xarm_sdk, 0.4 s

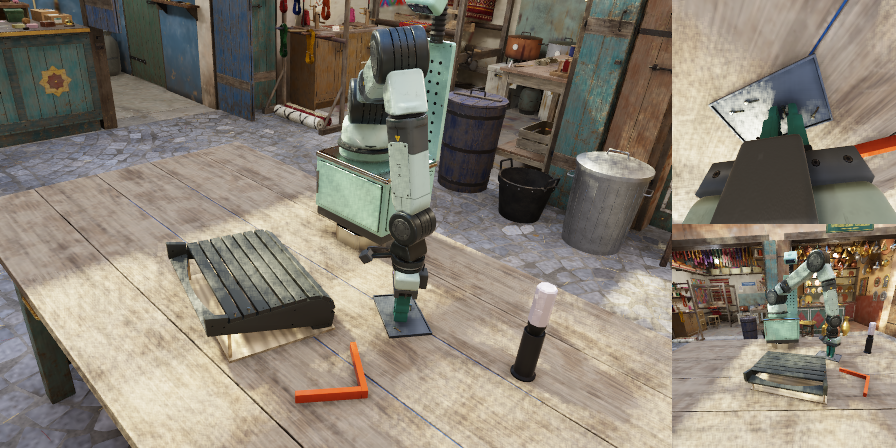R 235 311 17, 0 0 -100, 74 67 0, 14. Camera 998 838 713, -63 -62 -47, -71 70 5
arm.set_servo_cartesian([235.1, 310.5, 17.4, -179.9, 0.1, 132.1])
arm.set_gripper_position(127)

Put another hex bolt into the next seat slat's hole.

arm.set_servo_cartesian([222.6, 297.2, 39.2, -180.0, 0.1, 132.8])
arm.set_gripper_position(253)
